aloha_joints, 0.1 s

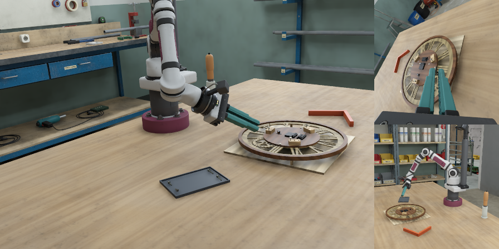R joints 40 50 100 -89 -78 -73, 435 -98 109, 49 71 -52, 28 -68 -68, 6. Camera 939 -892 428, -65 69 -31, 74 67 -6
[0.705, 0.870, 1.740, -1.560, -1.362, -1.268, 0.08]

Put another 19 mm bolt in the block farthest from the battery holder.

[0.633, 0.885, 1.637, -1.682, -1.433, -1.085, 0.00]
